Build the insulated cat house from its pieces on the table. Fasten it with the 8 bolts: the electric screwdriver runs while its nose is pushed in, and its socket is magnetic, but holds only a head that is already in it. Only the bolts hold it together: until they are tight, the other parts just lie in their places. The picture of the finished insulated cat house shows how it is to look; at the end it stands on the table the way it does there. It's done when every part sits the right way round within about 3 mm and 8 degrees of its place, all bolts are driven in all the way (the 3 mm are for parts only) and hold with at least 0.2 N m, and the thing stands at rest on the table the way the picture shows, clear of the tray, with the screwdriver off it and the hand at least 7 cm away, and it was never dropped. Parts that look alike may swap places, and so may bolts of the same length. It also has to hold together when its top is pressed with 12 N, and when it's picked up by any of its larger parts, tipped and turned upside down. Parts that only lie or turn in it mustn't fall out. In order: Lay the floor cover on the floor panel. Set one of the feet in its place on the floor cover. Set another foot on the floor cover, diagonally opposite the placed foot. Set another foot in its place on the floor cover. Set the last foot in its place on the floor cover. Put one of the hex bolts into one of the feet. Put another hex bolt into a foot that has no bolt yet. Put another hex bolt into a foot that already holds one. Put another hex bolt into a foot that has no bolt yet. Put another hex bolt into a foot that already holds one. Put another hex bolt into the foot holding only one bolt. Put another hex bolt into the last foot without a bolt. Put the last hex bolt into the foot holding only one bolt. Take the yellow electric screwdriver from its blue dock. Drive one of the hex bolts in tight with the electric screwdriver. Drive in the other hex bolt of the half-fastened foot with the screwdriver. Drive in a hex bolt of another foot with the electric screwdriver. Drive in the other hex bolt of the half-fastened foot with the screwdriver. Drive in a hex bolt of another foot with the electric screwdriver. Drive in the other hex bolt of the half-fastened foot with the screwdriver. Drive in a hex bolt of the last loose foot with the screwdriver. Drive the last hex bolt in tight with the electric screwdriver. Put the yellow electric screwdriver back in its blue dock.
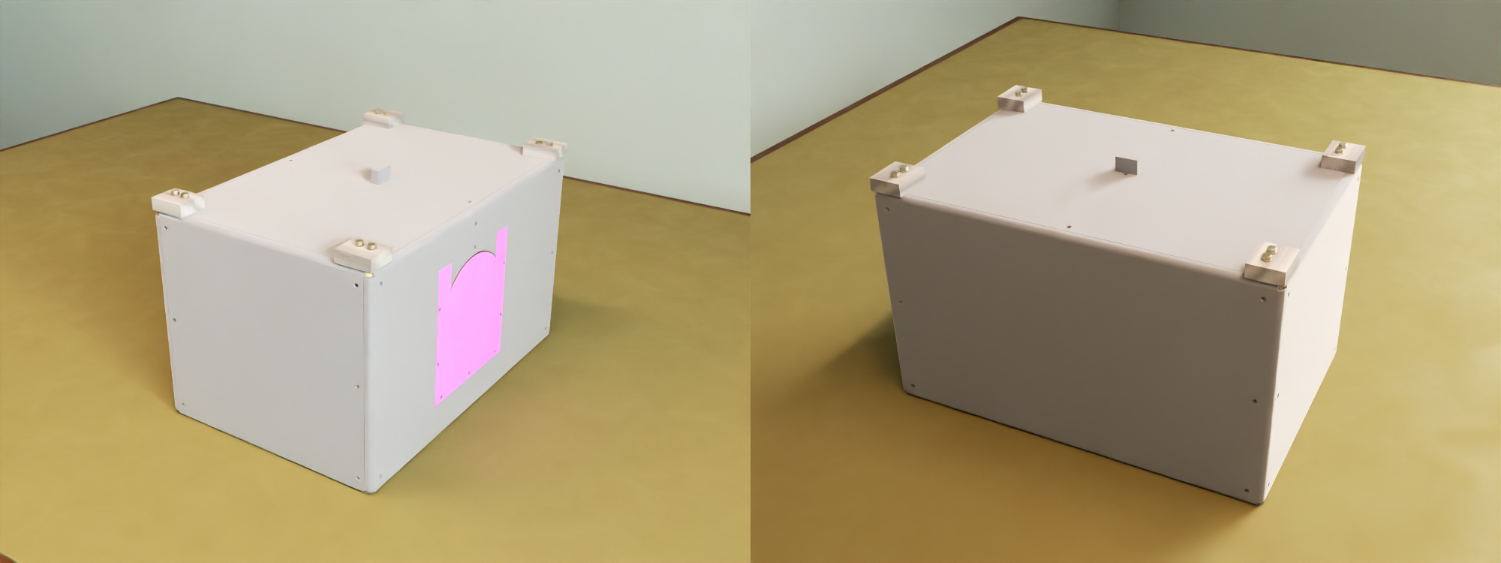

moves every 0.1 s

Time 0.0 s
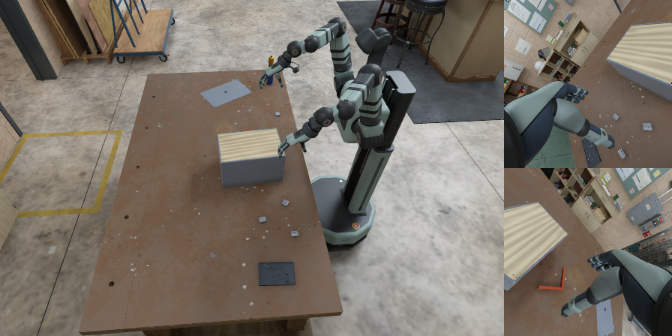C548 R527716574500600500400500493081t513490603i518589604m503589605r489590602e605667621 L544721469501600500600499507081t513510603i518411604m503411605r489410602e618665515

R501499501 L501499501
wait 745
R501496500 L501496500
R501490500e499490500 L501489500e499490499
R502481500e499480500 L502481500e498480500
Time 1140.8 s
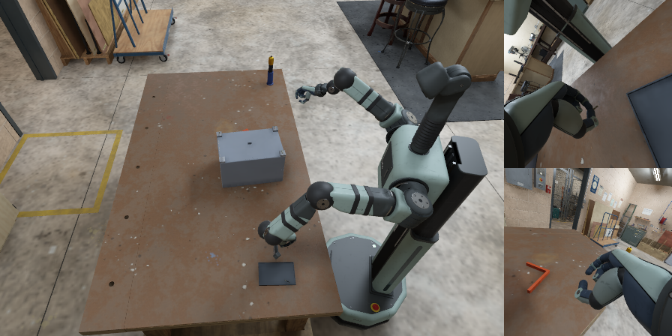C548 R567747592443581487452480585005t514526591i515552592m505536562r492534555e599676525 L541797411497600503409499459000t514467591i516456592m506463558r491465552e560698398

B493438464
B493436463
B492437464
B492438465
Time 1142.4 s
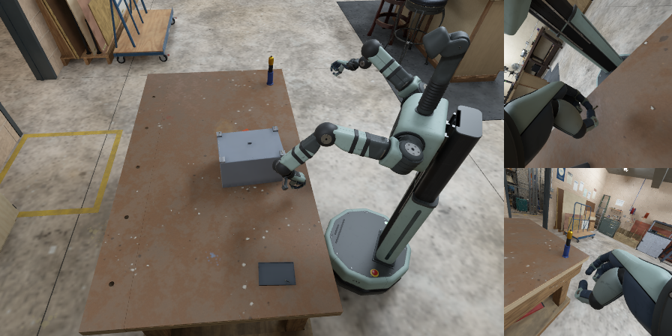C548 R620747654441581498470480593005t514526591i515552592m505536562r492534555e640675585 L558797482498600503402498478000t514467591i516456592m506463558r491465552e575699468

hold
hold
hold
hold
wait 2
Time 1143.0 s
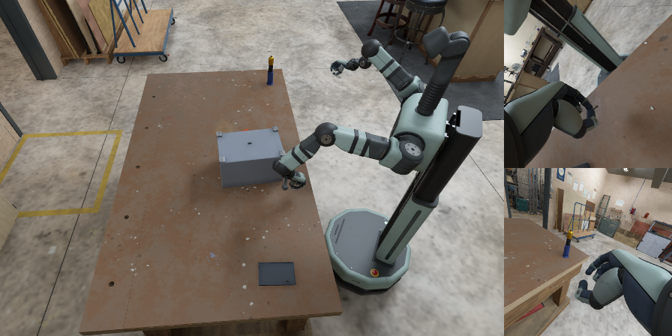C548 R620747654441581498470480593005t514526591i515552592m505536562r492534555e640675585 L558797482498600503402498478000t514467591i516456592m506463558r491465552e575699468

L500498499
L498494499501498501500
L495488499502495502500
L491481498504492503500
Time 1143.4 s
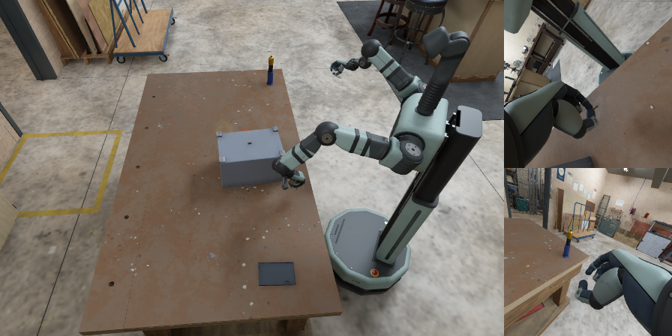C548 R619747654441581498470480593005t514526591i515552592m505536562r492534555e640675585 L556794482496600505404497474000t514467591i516456592m506463558r491465552e575697467

L487475498505490504500
L482473499506487505500
L479472500507486505500
L479475499507487506500
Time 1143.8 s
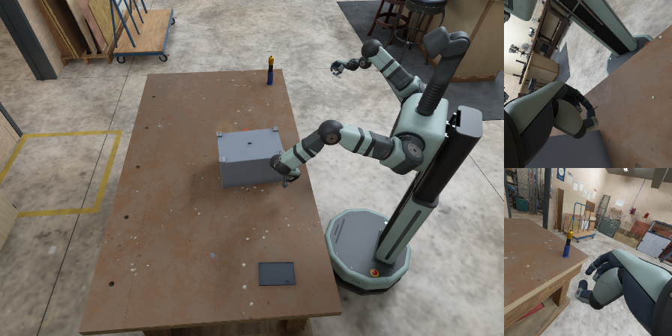C548 R620747654441581498470480593005t514526591i515552592m505536562r492534555e640675585 L549784482489599511409494458000t514467591i516456592m506463558r491465552e576689460

L479477499507487506500
L479480499506487506500
L480482499506488507500
L480484500505489507500t501499499
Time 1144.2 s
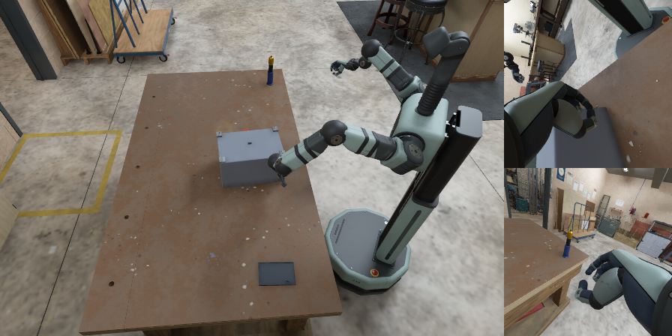C548 R620747654441581498470480593005t514526591i515552592m505536562r492534555e640675585 L538775482475595518420490440000t514467591i516456592m506463558r491465552e577683453

L480486502505489507500
L479486503505489507500
L479485503505489507500
L479484503505489508500
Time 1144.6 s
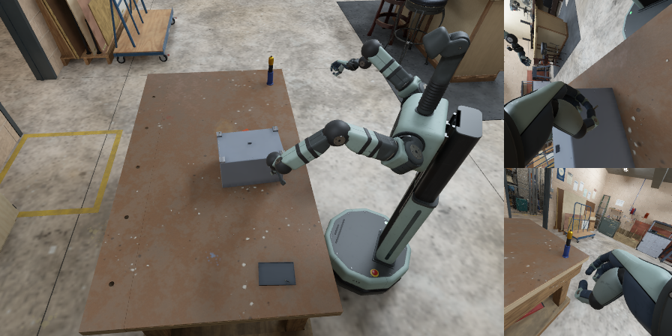C548 R619747654441581498470480593005t514526591i515552592m505536562r492534555e640675585 L529769483463591519432488428000t515467590i516456591m506463558r491465552e578680450

L481485502505490508500
L481486502505490508500
L481488502505490508500
L480488503504490508500
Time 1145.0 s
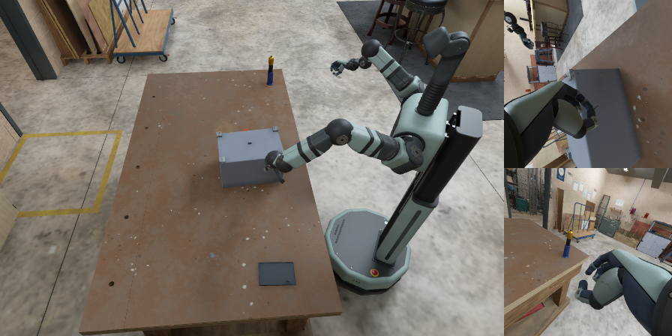C548 R620747654441581498470480593005t514526591i515552592m505536562r492534555e640675585 L520763484450585519445486417000t515467590i516456591m506463558r491465552e579678448

L479488504504490508500
L480488505504490509500
L480489505504491509500
L479489504504491508500
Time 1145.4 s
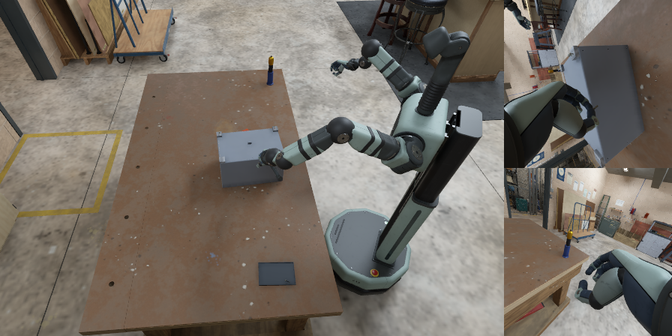C548 R620747654441581498470480593005t514526591i515552592m505536562r492534555e640675585 L510758487438577516459485410000t515467590i516456591m506463558r491465552e580676449

L479489504504491508500
L480491504504491509500
L481492506503492509500
L482493506503492508500
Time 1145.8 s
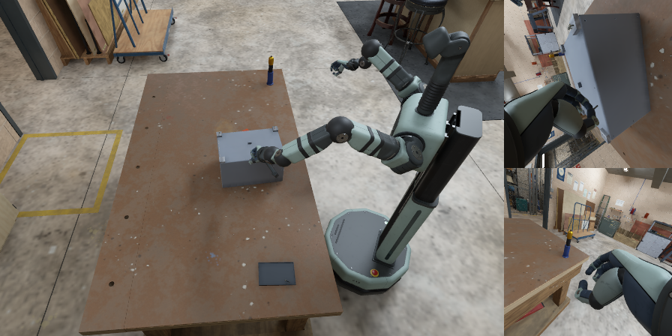C548 R619747654441581498470480593005t514526591i515552592m505536562r492534555e640675585 L502755488429570512470486406000t515467590i516456591m506463558r491465552e580676450

L482492505503492508500
L482492504503492508500
L483492504502492508500
L484493504502492508500
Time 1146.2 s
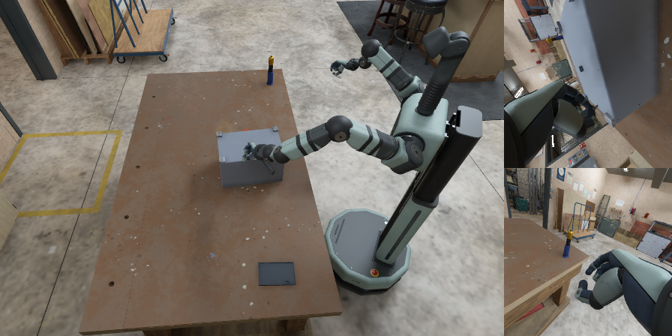C548 R619747654441581498470480593005t514526591i515552592m505536562r492534555e640675585 L493752490420560505485487402000t515467590i516456591m506463558r491465552e579677452

L484493504502493509500
L484495505502493508500
L485496505502493508500
L485496505502494508500
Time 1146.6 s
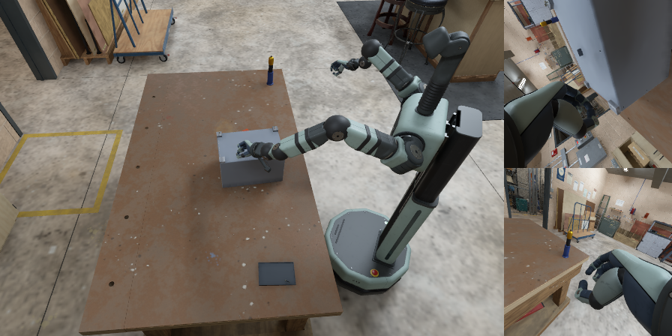C548 R620747654441581498470480593005t514526591i515552592m505536562r492534555e640675585 L485750492414550498496489401000t515467590i516456591m506463558r491465552e578679455

L485495504502494508500
L486496505502494507500
L486496505502494507500
L487497505501494507500t499498500
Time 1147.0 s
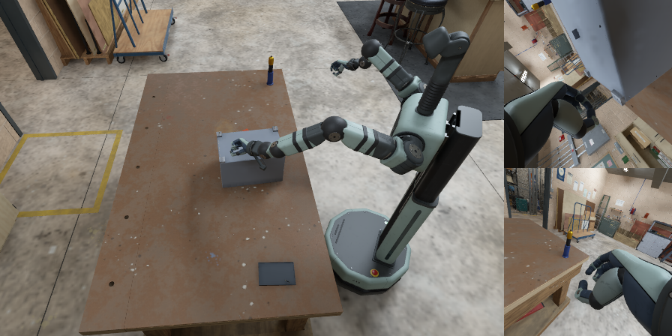C548 R620747654441581498470480593005t514526591i515552592m505536562r492534555e640675585 L479748494410543493504491400000t515467590i516457591m506463558r491465552e577683458

L487497505501494507500
L488499504501494507500
L489500504501494507500
L491501505501495507500t500499499
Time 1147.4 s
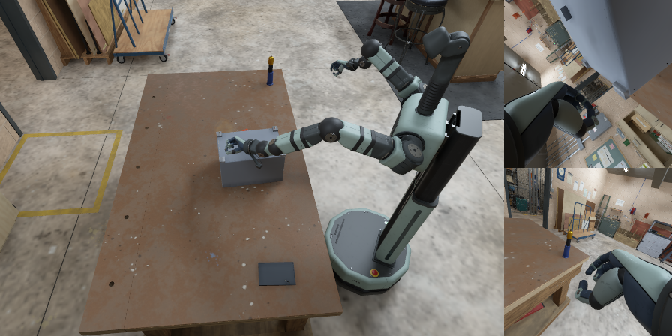C548 R620747654441581498470480593005t514526591i515552592m505536562r492534555e640675585 L473747496407532484514494401000t514467591i516456592m506463558r491465552e576687462

L491502504501495507500
L492504504501495507500
L493507503501495506500
L495510503501496505500
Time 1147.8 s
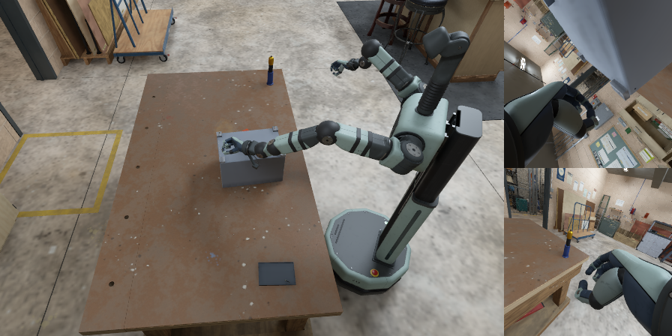C548 R620747654441581498470480593005t514526591i515552592m505536562r492534555e640675585 L469750498405524478522497402000t514467590i516456592m506463558r491465552e575694465

L497512501500497504500
L499512499500498503500
L500511499500499502500
L500509499
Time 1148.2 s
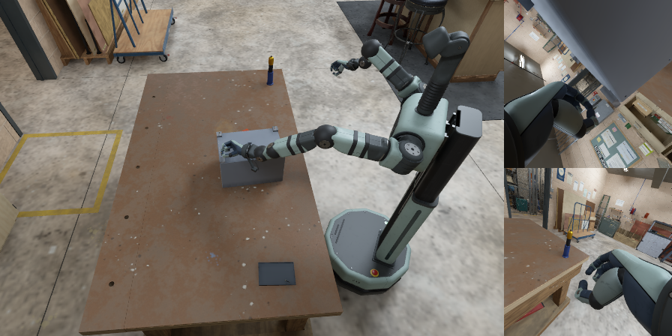C548 R620747654441581498470480593005t514526591i515552592m505536562r492534555e640675585 L468755498405521476524498403000t514467590i516456592m506463558r491465552e574700467

L501506500
hold
hold
hold
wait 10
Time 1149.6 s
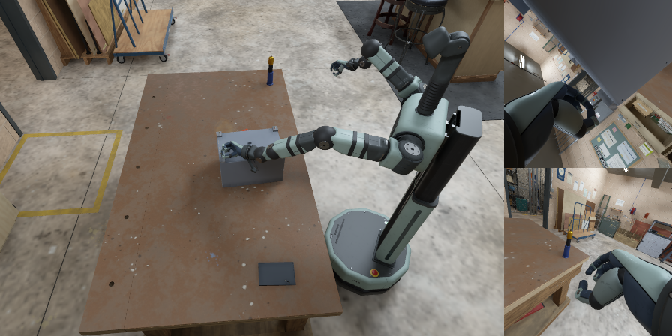C548 R620747654441581498470480593005t514526591i515552592m505536562r492534555e640675585 L468756499405521476524498403000t514467590i516456592m506463558r491465552e574702467

Lt501499500
hold
hold
hold
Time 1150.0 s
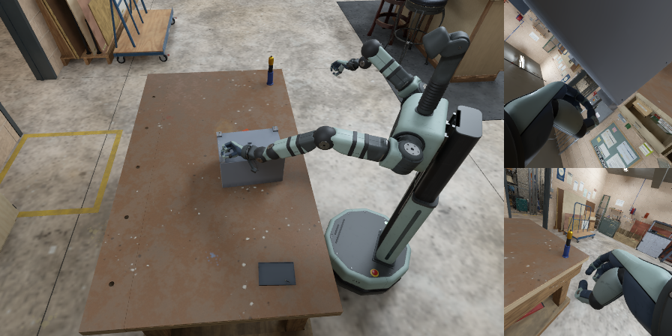C548 R620747654441581498470480593005t514526591i515552592m505536562r492534555e640675585 L468756499405521476524498403000t515467591i516456592m506463558r491465552e574702467

Lt500498499
hold
hold
hold
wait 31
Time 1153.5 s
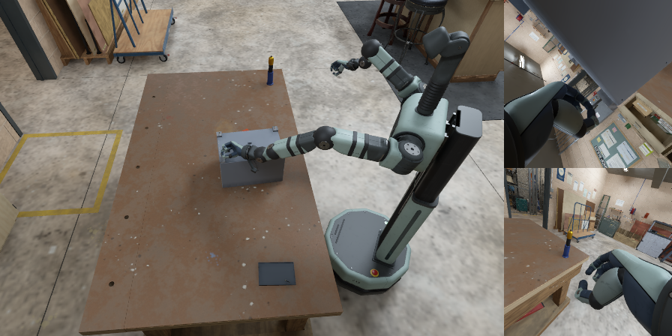C548 R620747654441581498470480593005t514526591i515552592m505536562r492534555e640675585 L468756499405521476524498403000t515467591i516456592m506463558r491465552e574702467

Lt499498499
hold
hold
hold
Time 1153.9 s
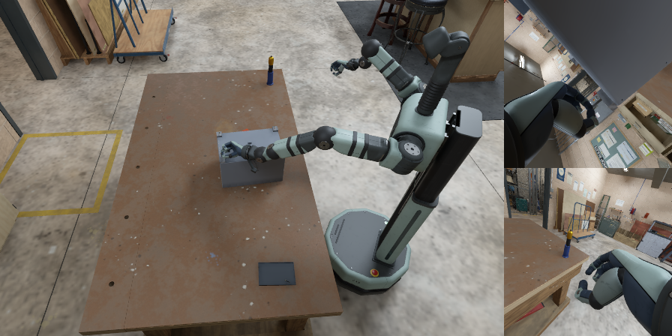C548 R620747654441581498470480593005t514526591i515552592m505536562r492534555e640675585 L468756499405521476524498403000t514467591i516456592m506463558r491465552e574702467

hold
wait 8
Lt501499499
hold
hold
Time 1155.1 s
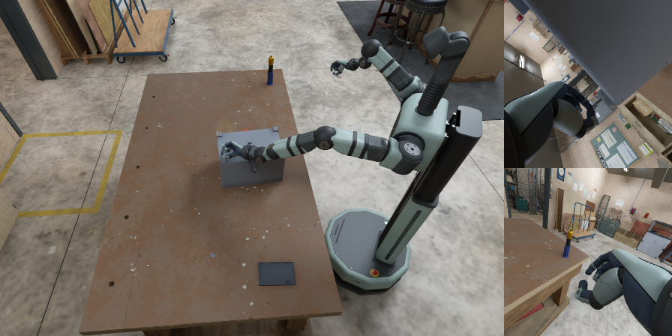C548 R620747654441581498470480593005t514526591i515552592m505536562r492534555e640675585 L468756499405521476524498403000t514467591i516456592m506463558r491465552e574702467

hold
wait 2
L502500499
L503501499500500501500
L503503499499500502500
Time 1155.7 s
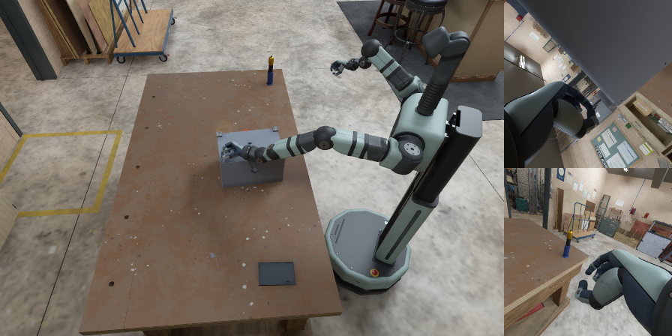C548 R620747654441581498470480593005t514526591i515552592m505536562r492534555e640675585 L468757499405520476524498403000t515467590i516456591m506463558r491465552e574702467

L503503500498500502500
L503503500498500502500
L503502500
L503501499
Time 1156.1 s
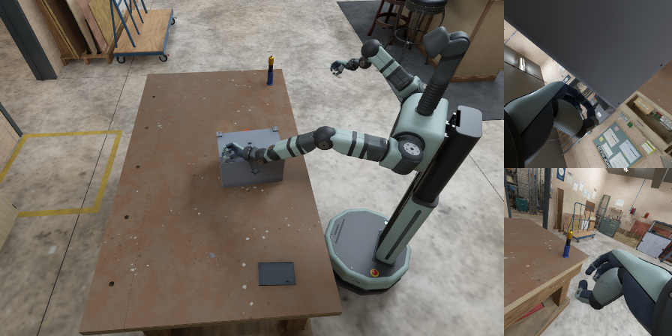C548 R620747654441581498470480593005t514526591i515552592m505536562r492534555e640675585 L469758499405518475524496403000t515467590i516456591m506463558r491465552e574703468

L502500499
hold
hold
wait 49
L502498499502500499500
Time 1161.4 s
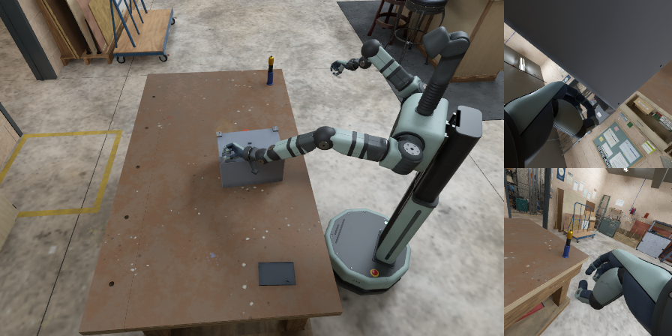C548 R620747654441581498470480593005t514526591i515552592m505536562r492534555e640675585 L469758499405518475524496403000t515467590i516456591m506463558r491465552e574703468

L502498499504500496500
L502498499504500495500
hold
hold
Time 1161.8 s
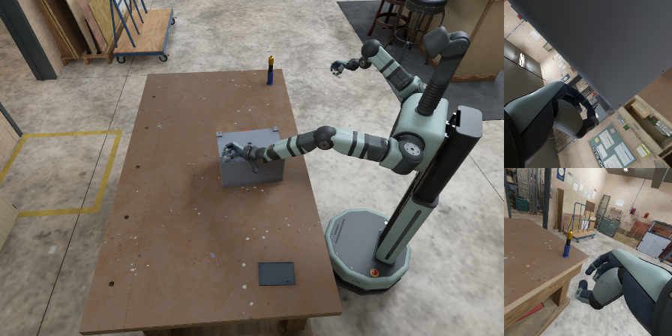C548 R620747654441581498470480593005t514526591i515552592m505536562r492534555e640675585 L469758499406523476524499403000t515467590i516456591m506463558r491465552e574702467

L501499499
Le499504496
hold
Lt499498499
